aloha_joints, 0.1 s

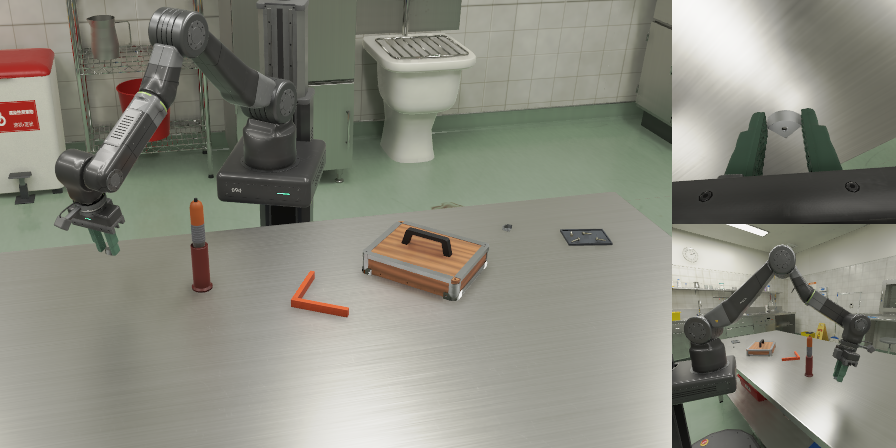R joints 21 61 62 -2 72 -4, 571 -269 97, -25 7 -97, -27 -96 0, 27. Torso joints 474. Base. Camera 2076 449 1005, -88 -11 -47, -14 99 1
[0.361, 1.058, 1.083, -0.031, 1.256, -0.077, 0.25, 0.474, 0.000, 0.000, 0.000]

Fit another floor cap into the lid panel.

[0.278, 1.052, 1.045, -0.011, 1.291, -0.039, 0.23, 0.474, 0.000, 0.000, 0.000]
